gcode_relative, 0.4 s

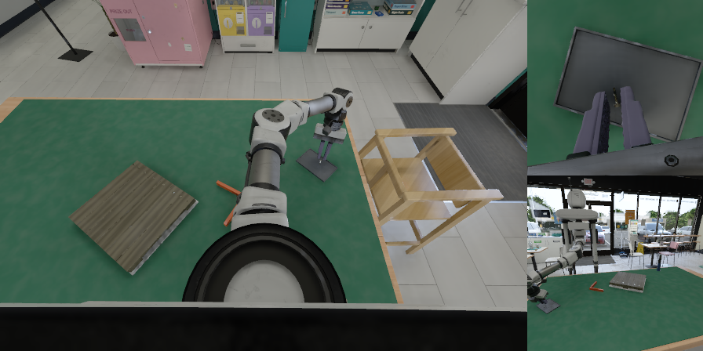R 750 -234 45, -41 12 -91, 29 96 0, 13. Base. Camera 239 0 702, 53 0 -85, 1 -100 0

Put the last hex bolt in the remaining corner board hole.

G91 G1 X-0.3 Y0.7 Z-10.9 A0.0 B0.3 C-0.2 S13.0
